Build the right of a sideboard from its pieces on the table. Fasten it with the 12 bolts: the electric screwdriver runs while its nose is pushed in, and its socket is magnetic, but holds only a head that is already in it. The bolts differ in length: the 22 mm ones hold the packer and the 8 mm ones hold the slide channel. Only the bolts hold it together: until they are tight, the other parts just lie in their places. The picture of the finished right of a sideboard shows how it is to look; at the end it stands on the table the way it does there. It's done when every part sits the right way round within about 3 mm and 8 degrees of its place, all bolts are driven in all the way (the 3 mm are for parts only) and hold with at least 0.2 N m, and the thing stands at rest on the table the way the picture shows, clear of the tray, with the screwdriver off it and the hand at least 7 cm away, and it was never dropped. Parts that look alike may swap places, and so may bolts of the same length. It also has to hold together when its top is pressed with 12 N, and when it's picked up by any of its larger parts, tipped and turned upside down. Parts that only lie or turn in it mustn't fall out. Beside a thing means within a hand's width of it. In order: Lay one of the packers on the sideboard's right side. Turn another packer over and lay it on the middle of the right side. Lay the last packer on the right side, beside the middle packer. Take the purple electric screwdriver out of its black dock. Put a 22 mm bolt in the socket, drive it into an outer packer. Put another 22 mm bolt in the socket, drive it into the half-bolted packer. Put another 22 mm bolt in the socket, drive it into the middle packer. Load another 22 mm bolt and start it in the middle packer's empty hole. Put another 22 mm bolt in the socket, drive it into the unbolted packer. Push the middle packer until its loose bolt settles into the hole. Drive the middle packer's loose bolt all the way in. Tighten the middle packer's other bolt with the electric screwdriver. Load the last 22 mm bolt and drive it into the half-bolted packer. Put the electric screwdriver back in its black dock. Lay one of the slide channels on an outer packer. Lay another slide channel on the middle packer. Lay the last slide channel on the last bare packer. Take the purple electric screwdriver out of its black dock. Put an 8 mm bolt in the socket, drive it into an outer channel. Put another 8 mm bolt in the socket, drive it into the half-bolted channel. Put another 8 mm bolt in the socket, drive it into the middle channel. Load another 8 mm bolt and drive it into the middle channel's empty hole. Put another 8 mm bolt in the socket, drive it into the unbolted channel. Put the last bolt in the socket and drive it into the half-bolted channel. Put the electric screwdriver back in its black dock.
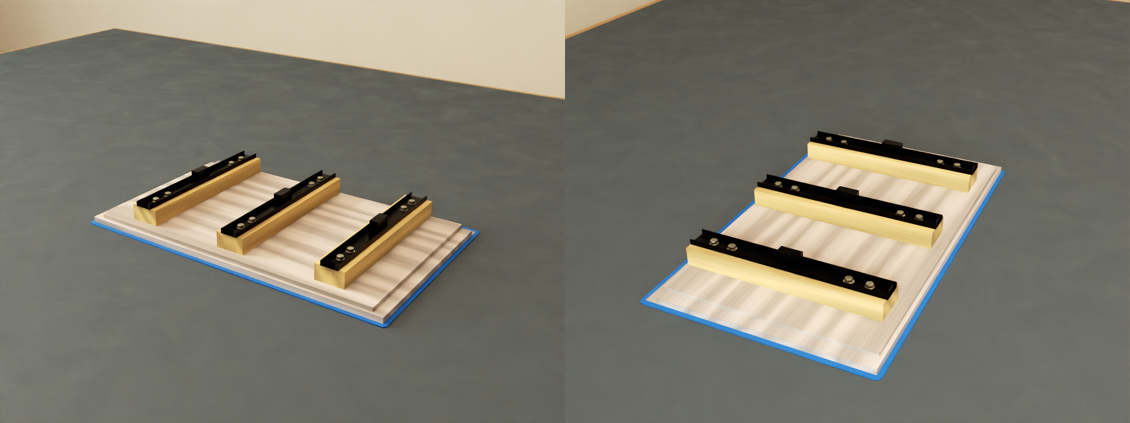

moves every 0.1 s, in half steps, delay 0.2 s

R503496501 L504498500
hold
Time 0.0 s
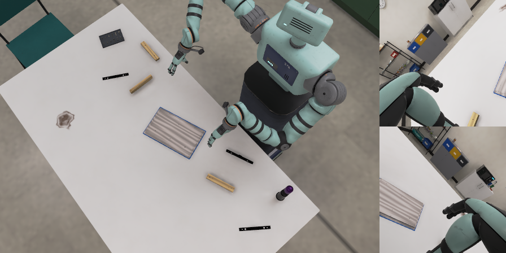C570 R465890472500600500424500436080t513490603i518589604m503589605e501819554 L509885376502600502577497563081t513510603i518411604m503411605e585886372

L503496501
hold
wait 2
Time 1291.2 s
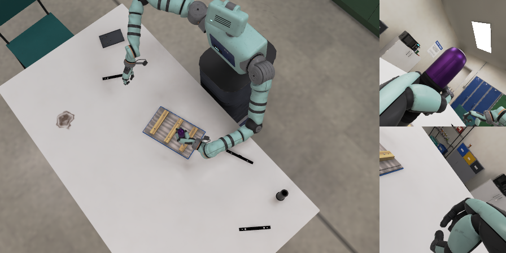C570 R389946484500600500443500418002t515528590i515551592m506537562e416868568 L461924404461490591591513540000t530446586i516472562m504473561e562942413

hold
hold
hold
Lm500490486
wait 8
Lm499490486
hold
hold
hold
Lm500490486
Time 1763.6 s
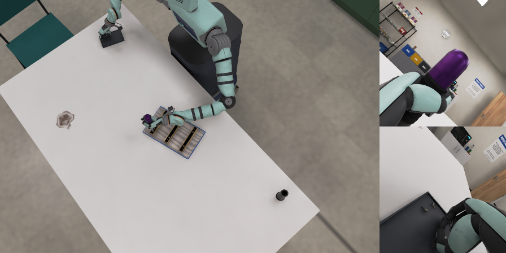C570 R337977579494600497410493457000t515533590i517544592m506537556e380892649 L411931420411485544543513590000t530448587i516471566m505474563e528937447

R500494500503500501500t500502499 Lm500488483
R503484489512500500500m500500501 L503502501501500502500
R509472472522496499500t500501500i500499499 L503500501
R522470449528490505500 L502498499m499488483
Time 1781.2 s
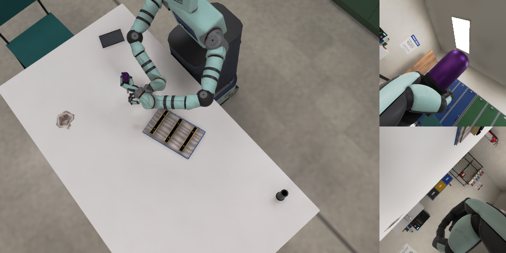C570 R386952460401508510490500400000t515534590i516542591m506537558e400913537 L392893469477479595592526528000t531448587i516471566m505474563e497902437

L482528496504476495500
R501496502 L479532496505474493500
L479534496505474493500
L486530499503480494500
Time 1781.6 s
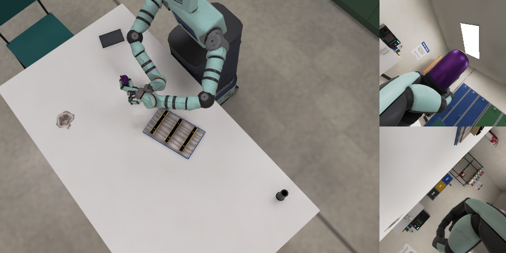C570 R386952460401508510490500400000t515534590i516542591m506537558e400913537 L388900467461476589588520544000t531448587i516471566m505474563e498910438

L495520503
L498512504
L498508505
R500494504 L498502505499498498500t497489493
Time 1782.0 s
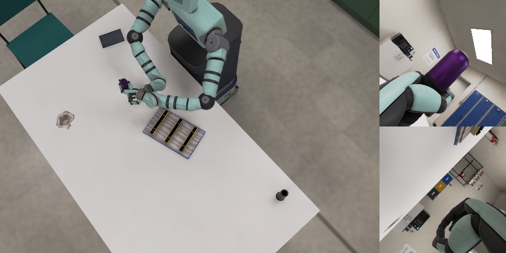C570 R386952460401508510490500400000t515534590i516542591m506537558e400913537 L385906466453476585584517551000t531448587i516471566m505474563e499917439

hold
hold
hold
hold
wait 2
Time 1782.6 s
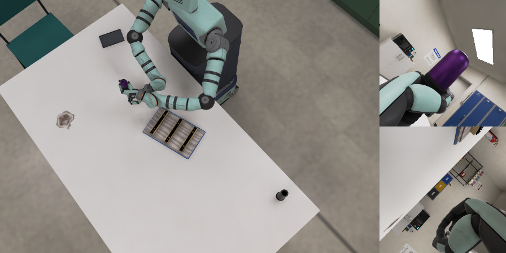C570 R386952460401508510490500400000t515534590i516542591m506537558e400913537 L385907466452476584584517552000t530448587i516471566m504474563e499918440

hold
Lm499489483
Lt498489493
hold
hold
Lm500489483
hold
hold
Lm501489483
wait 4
Ri500499499
hold
Rt500501500
hold
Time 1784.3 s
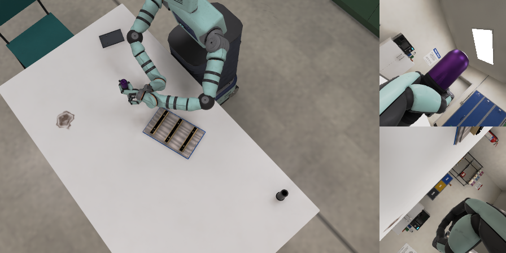C570 R386952460401508510490500400000t515534590i516542591m506537558e400913537 L385907466452476584584517552000t530448587i516471566m505474563e499918440

hold
hold
hold
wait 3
Ri500499500
